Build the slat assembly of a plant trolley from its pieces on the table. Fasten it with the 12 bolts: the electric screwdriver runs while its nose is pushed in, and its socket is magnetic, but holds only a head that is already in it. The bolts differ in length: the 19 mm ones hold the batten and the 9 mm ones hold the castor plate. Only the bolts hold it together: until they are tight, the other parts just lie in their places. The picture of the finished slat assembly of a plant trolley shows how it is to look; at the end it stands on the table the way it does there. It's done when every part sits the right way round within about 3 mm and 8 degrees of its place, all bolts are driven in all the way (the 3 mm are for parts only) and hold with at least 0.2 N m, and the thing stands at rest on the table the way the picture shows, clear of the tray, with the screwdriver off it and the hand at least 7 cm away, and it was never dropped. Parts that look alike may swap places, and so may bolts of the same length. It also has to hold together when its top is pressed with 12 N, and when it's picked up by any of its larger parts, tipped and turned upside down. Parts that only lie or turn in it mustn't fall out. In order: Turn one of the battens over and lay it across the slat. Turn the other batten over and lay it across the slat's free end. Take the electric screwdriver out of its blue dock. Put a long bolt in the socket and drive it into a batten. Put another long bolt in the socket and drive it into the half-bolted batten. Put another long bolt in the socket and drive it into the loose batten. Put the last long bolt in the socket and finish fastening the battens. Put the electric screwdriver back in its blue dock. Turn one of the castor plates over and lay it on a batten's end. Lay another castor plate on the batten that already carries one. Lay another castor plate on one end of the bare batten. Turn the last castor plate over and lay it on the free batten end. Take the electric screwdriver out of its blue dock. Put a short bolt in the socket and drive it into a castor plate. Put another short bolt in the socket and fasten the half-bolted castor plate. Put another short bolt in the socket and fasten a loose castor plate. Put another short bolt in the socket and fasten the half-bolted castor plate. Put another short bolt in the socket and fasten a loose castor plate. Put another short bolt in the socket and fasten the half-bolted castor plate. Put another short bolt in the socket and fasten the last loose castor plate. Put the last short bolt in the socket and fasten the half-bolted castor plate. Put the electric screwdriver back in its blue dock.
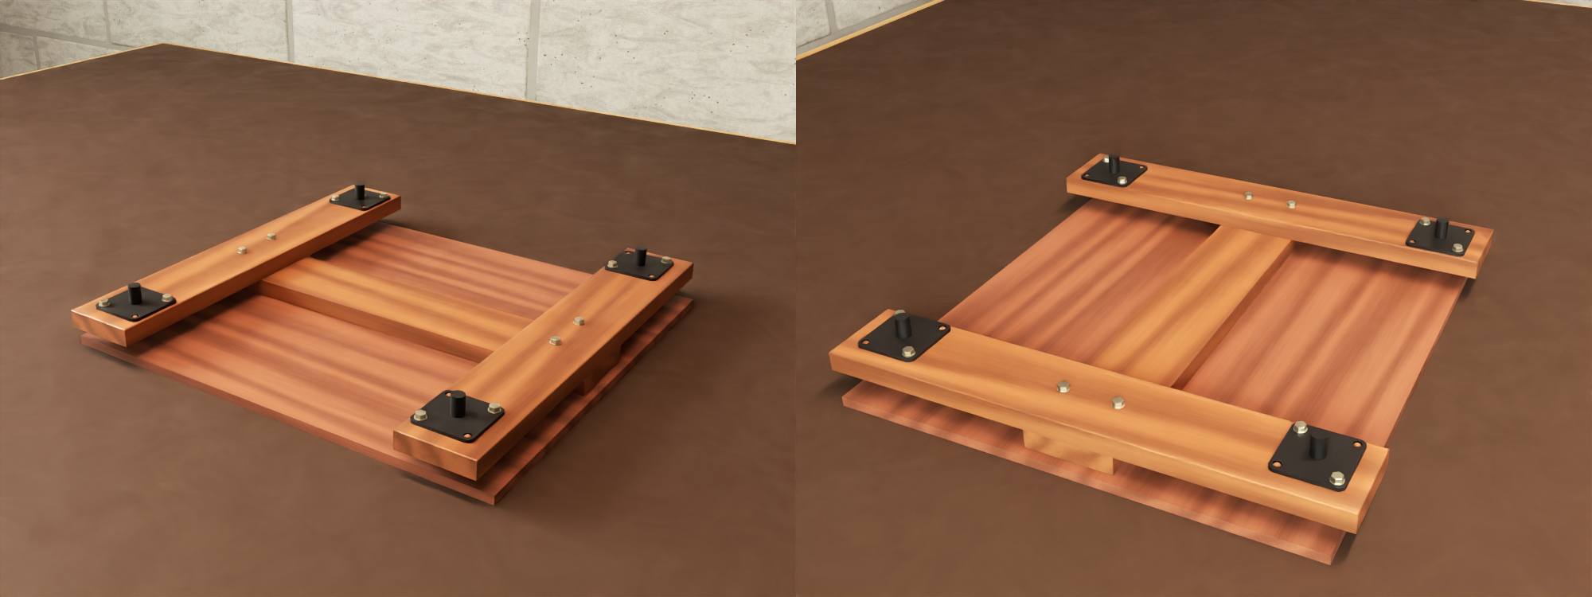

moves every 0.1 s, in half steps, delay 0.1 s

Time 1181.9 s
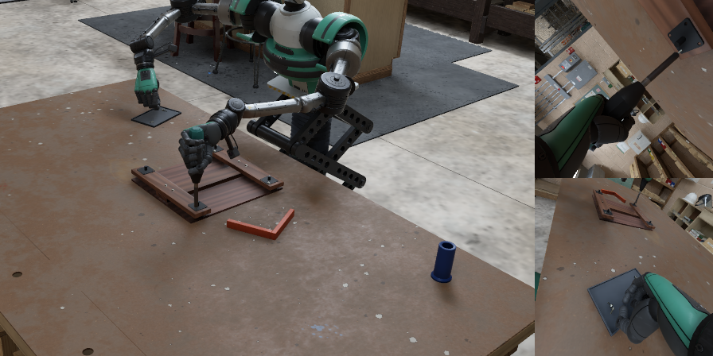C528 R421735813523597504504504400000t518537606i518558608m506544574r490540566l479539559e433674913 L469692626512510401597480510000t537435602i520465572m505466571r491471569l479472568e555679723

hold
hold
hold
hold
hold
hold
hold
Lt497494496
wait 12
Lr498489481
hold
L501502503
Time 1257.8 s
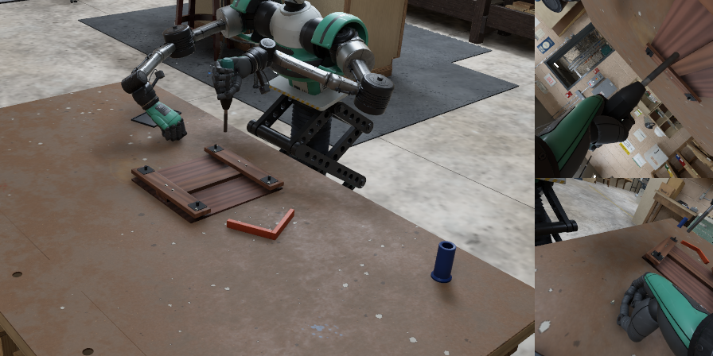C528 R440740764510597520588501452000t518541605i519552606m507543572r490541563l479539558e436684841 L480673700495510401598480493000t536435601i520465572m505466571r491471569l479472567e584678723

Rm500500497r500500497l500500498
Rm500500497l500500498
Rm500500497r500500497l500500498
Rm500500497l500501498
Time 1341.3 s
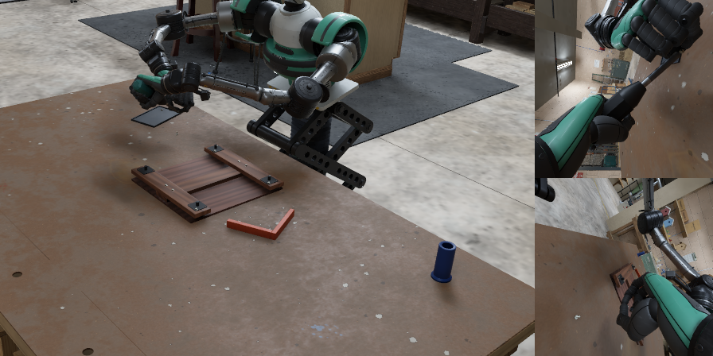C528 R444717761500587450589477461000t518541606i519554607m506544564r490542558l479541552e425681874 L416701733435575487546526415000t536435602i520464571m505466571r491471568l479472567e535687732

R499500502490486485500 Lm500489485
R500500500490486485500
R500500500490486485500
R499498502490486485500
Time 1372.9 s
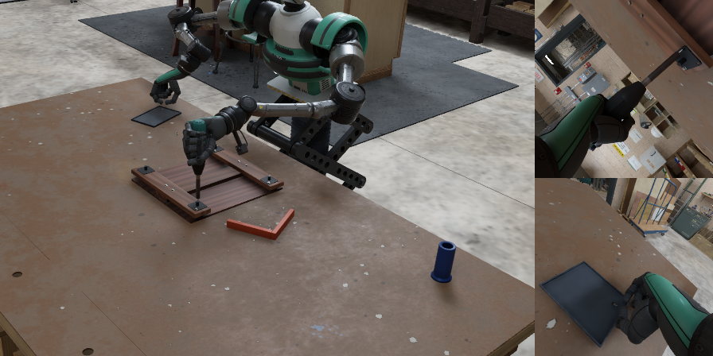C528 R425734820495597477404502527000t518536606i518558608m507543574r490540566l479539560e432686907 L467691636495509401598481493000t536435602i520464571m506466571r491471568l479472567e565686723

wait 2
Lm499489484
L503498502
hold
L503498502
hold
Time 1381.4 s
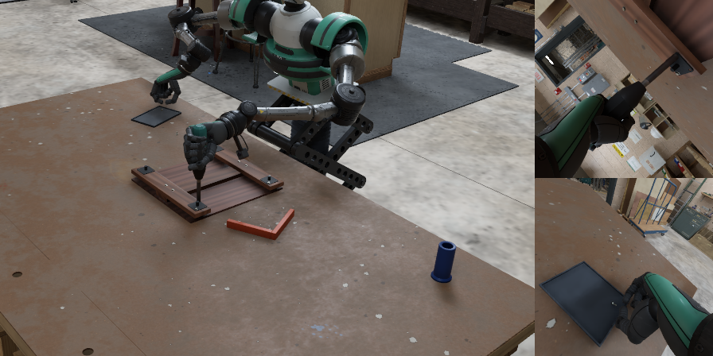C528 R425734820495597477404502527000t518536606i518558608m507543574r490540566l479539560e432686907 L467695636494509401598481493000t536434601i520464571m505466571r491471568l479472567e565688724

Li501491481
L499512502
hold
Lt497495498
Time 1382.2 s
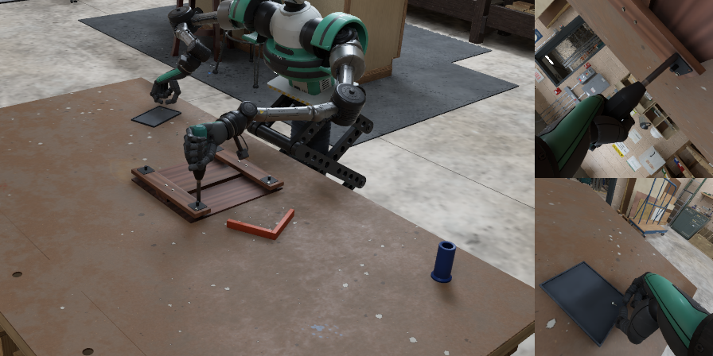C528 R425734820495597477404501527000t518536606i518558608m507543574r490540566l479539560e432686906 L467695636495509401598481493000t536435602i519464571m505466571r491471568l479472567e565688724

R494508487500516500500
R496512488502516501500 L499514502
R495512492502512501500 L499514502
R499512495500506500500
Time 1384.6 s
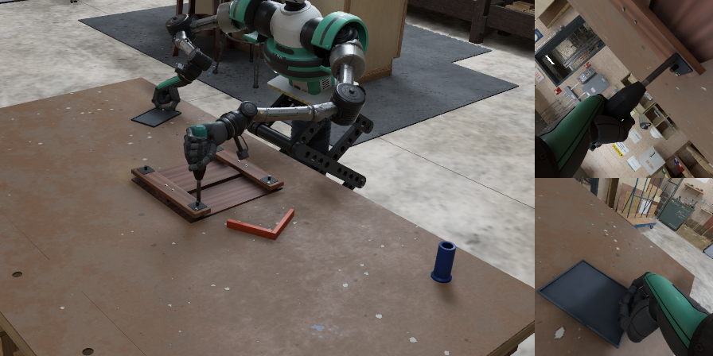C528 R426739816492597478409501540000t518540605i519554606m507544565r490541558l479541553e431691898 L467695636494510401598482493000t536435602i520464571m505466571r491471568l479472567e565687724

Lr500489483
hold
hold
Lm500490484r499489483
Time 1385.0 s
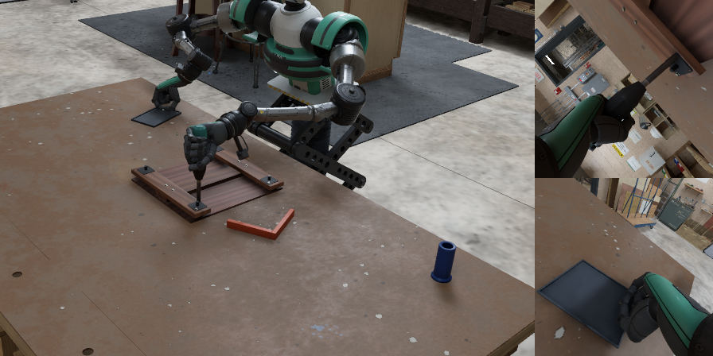C528 R426739816492597478409501540000t518540605i519554606m507544565r490542558l478541552e431691898 L467695636494510401598482493000t536435602i520464571m505466571r492471568l479472567e565687724

hold
hold
hold
hold
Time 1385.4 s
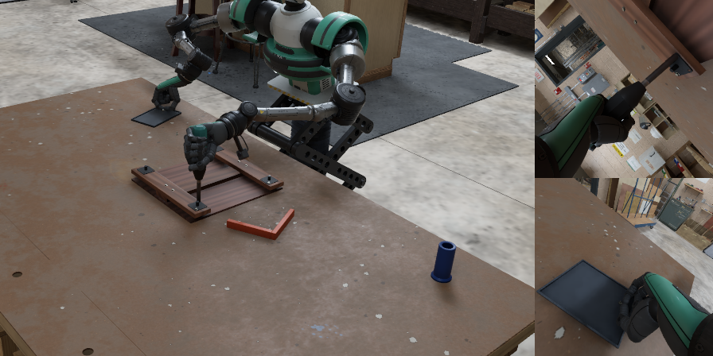C528 R426739816492597478409501540000t518540605i519554606m507544565r490542558l478541552e431691898 L467695636494510401598482493000t536435602i520464571m505466571r491471568l479472567e565687724

hold
hold
hold
hold
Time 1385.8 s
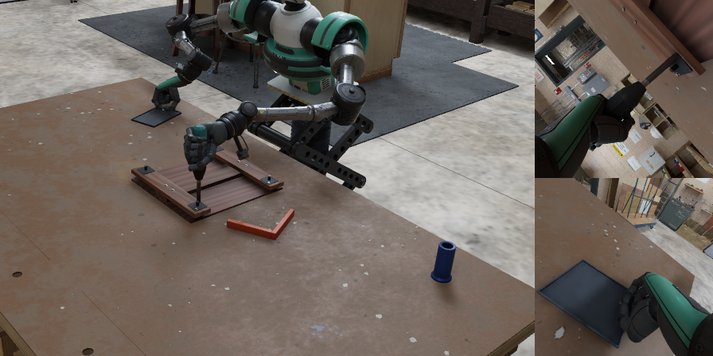C528 R426739816492597478409501540000t518540605i519554606m507544565r490542558l478541552e431691898 L467695636494510401598482493000t536435602i520464571m505466571r491471568l479472567e565687724

hold
Ll498487481
hold
Lt498495496r498489483
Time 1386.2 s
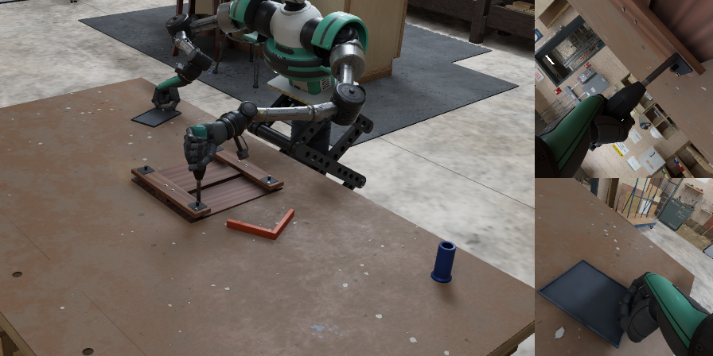C528 R426739816492597478409501540000t518540605i519554606m507544565r490542558l478541552e431691898 L467695636494510401598482493000t536435602i520464571m505466571r491471568l479472567e565687724

hold
hold
hold
Lt498495498r499489483
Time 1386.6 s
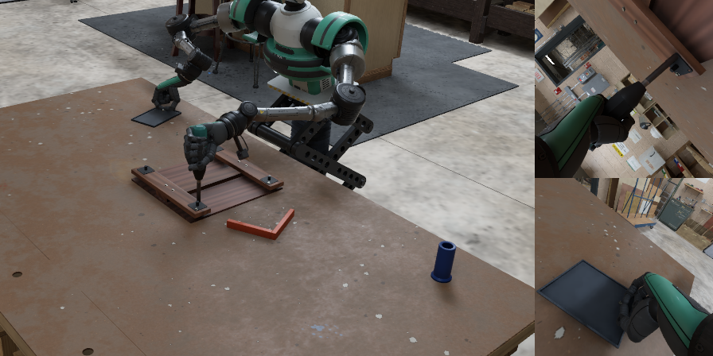C528 R426739816492597478409501540000t518540605i519554606m507544565r490542558l478541552e431691898 L467695636494510401598482493000t536434601i520464571m505466571r491471568l479472567e565688724

hold
hold
hold
hold
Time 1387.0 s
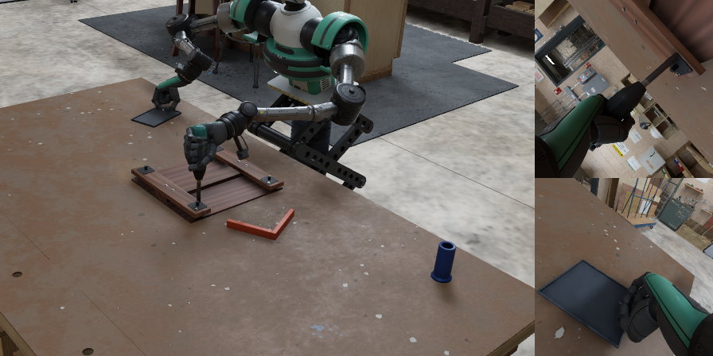C528 R426739816492597478409501540000t518540605i519554606m507544565r490542558l478541552e431691898 L467695636494510401598482493000t537435602i520464571m505466571r491471568l479472567e565688724

hold
hold
hold
hold
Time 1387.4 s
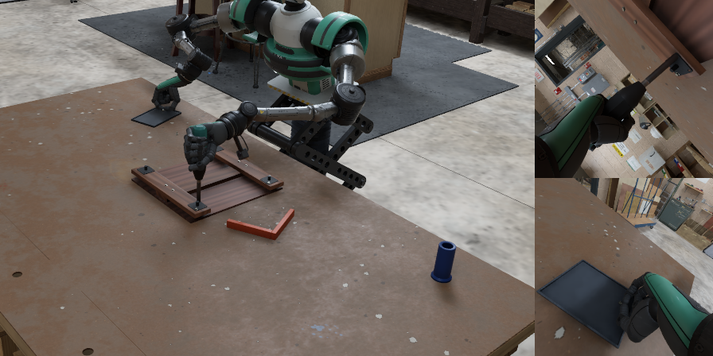C528 R426739816492597478409501540000t518540605i519554606m507544565r490542558l478541552e431691898 L467695636494510401598482493000t537435602i520464571m505466571r491471568l479472567e565687724

hold
hold
hold
hold
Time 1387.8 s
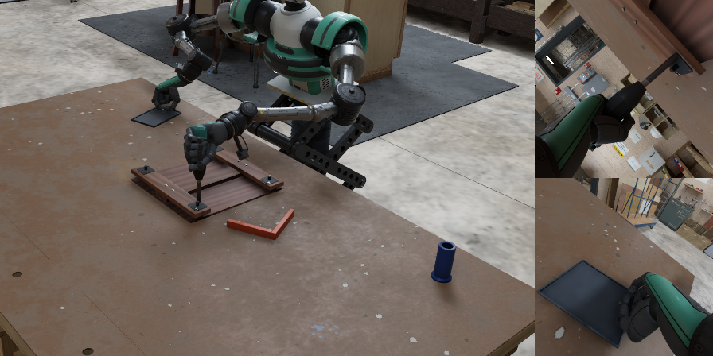C528 R426739816492597478409501540000t518540605i519554606m507544565r490542558l478541552e431691898 L467695636494510401598482493000t537435602i520464571m505466571r491471568l479472567e565687724

hold
hold
Lt497495497
hold
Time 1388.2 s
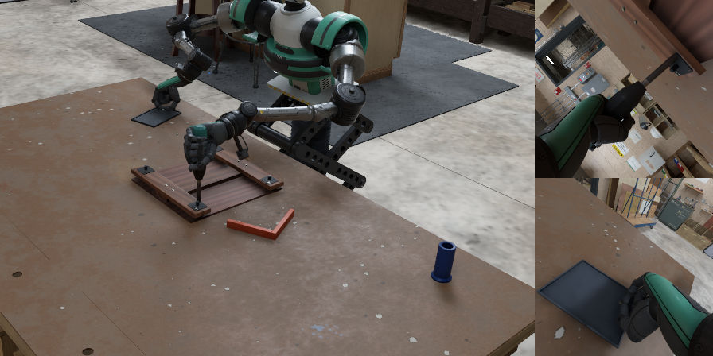C528 R426739816492597478409501540000t518540605i519554606m507544565r490542558l478541552e431691898 L467695636494510401598482493000t537435602i520464571m505466571r491471568l479472567e565687724

hold
Ll499487480
hold
hold
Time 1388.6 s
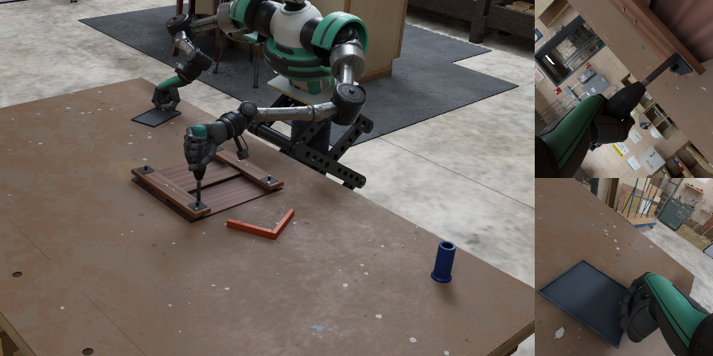C528 R426739816492597478409501540000t518540605i519554606m507544565r490542558l478541552e431691898 L467695636494510401598482493000t536435602i520464571m505466571r491471568l479472567e565687724

hold
hold
Ri500498500
hold
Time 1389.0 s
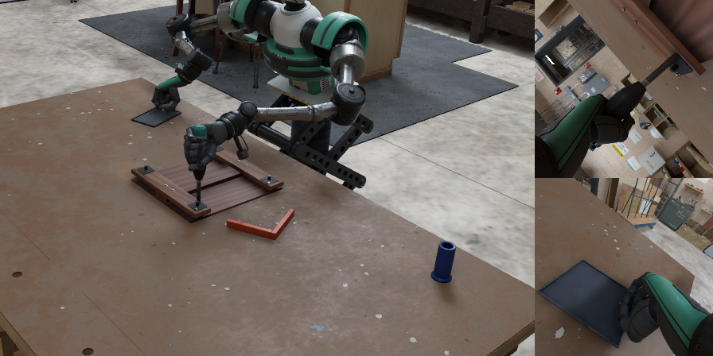C528 R426739816492597478409501540000t518540605i519554606m507544565r490542558l478541552e431691898 L467695636494510401598482493000t536435602i520464571m505466571r491471568l479472567e565687724

hold
R500504500
Lr500489483
hold
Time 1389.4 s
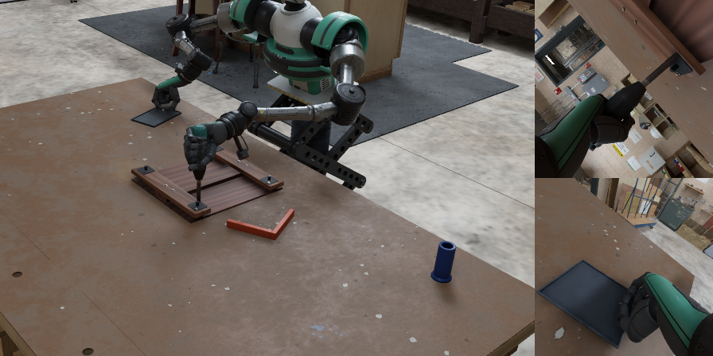C528 R426739816491597478409501540000t518540605i519554606m507544565r490542558l478541552e431691898 L467695636494510401598482493000t536435602i520464571m505466571r491471568l479472567e565687724

Rt500502499 Lm500489485
Lr499489483l498487481
hold
Lt498495497
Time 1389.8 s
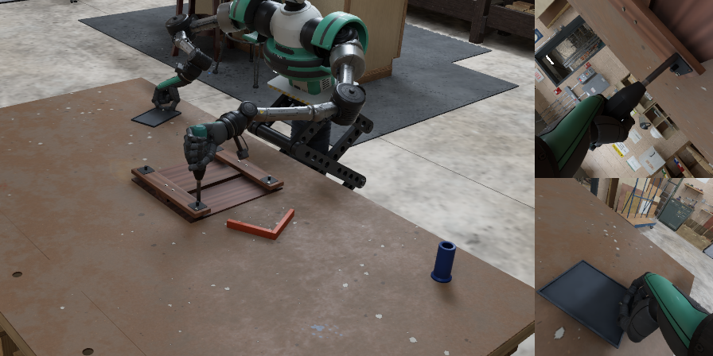C528 R426739816491597478409501540000t518540605i519553606m507544565r490542558l478541552e431691898 L467695636494510401598482493000t536435602i520464571m505466571r492471568l479472567e565687724

hold
hold
hold
hold
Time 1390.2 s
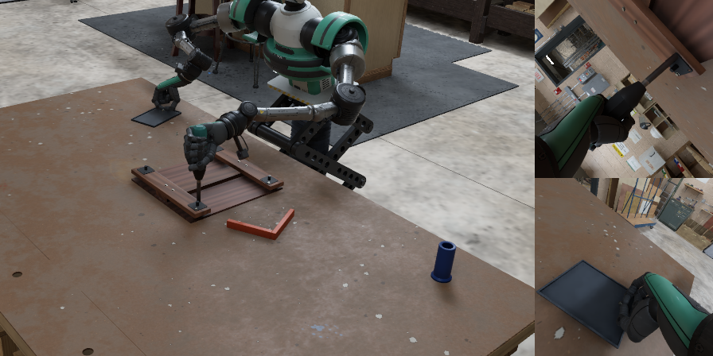C528 R426739816491597478409501540000t518540605i519553606m507544565r490542558l478541552e431691898 L467695636494510401598482493000t536435602i520464571m505466571r491471568l479472567e565687724

hold
hold
hold
hold
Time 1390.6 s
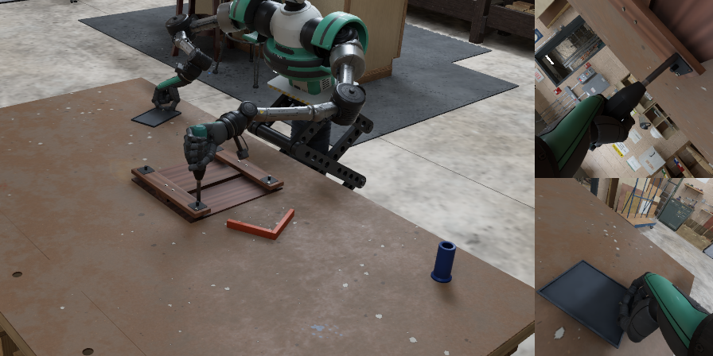C528 R426739816491597478409501540000t518540605i519553606m507544565r490542558l478541552e431691898 L467695636494510401598482493000t536435602i520464571m505466571r491471568l479472567e565687724

Lr498489483
hold
hold
hold
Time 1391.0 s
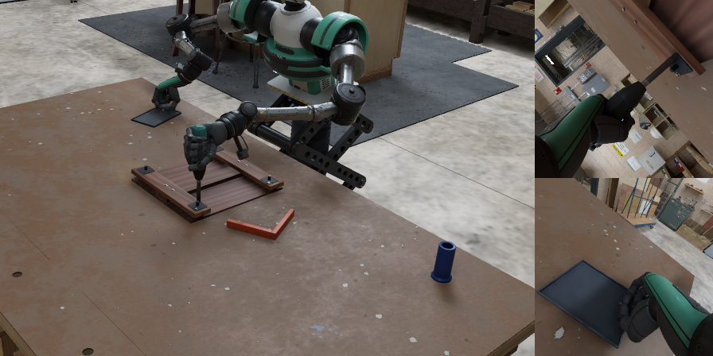C528 R426739816491597478409501540000t518540605i519553606m507544565r490542558l478541552e431691898 L467695636494510401598482493000t536435602i520464571m505466571r491471568l479472567e565687724

hold
R500502500 L500512500503500499500r499489483
R500494500 L503510495506500501500
R500484500 L504508493508500502500
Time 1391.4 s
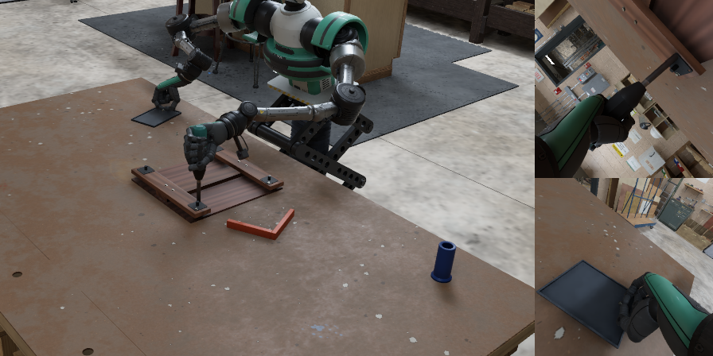C528 R426739816492597479409501540000t518540605i519553606m507544565r490542558l478541552e431691898 L467695636494510401598482492000t536435602i520464571m505466571r491471568l479472567e565687724

R500472500 L504506493508500502500
R500466500i500498499 L503508490511500502500
R500466500 L505512487512500503500
R498476499 L507514485516500505500
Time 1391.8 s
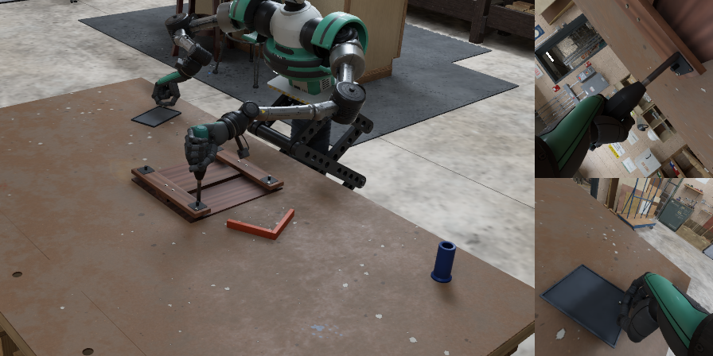C528 R426734816492597479408501540000t518540605i519553607m507544565r490542558l478541552e431690898 L468695634494515401598484492000t536435602i520464571m505466571r491471568l479472567e565686723

R498488499 L510514483517500506500
L509514482517500506500
L509516482517500506500
Rt500502500 L509514482517500503500
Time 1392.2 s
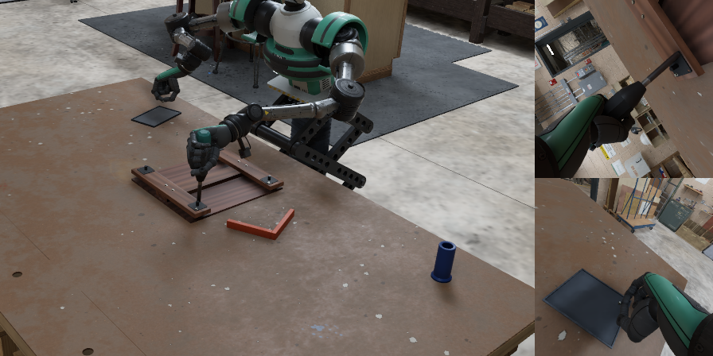C528 R425731816492597479408501540000t518540605i519553607m507544565r490542558l478541552e430689898 L469697630493525404599490490000t537435602i520464571m506466571r491471568l479472567e564683723

L508514484516500505500
L507512485516500505500
Rt500502499i501497498 L507512488514500504500
L504508489512500503500
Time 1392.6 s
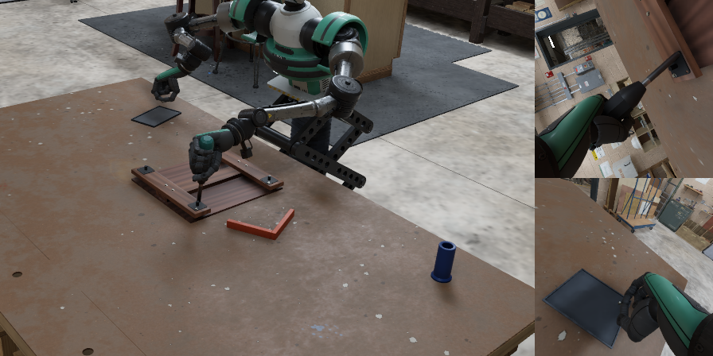C528 R425731816492597479408501540000t518540605i519554607m507544565r490542558l478541552e430689898 L471700627492536407599495490000t537435602i520464571m506466571r491471568l479472567e561681723

L504504489512502503500
L504498489512502503500
L506488490511500504500
L507482492509500505500
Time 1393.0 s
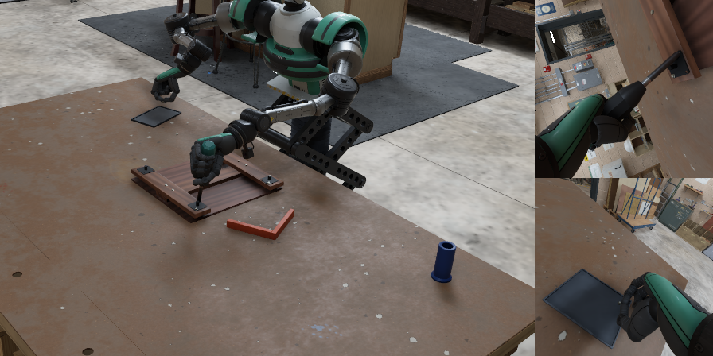C528 R425731816492597479408501540000t518540605i520554607m507544565r490542558l478541552e430689898 L472702624491544411599498489000t537435602i520464571m506466571r491471568l479472567e558680723

hold
L501494503
L499496502503500499500t497494497
hold
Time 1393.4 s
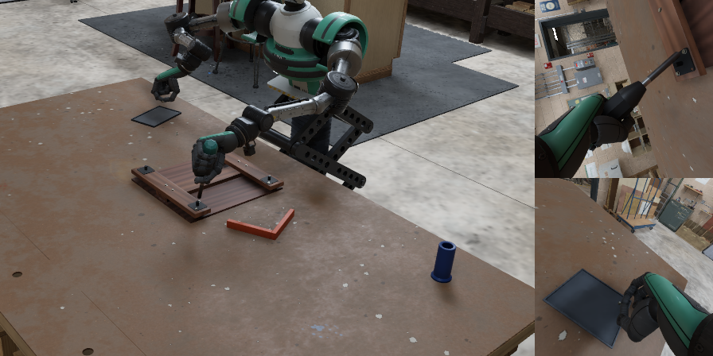C528 R425731816492597479408501540000t518540605i520554607m507544565r490542558l478541552e430689898 L472700623490547412599501489000t537435602i520464571m506466571r491471568l479472567e557679723

Lm500490484
hold
hold
hold
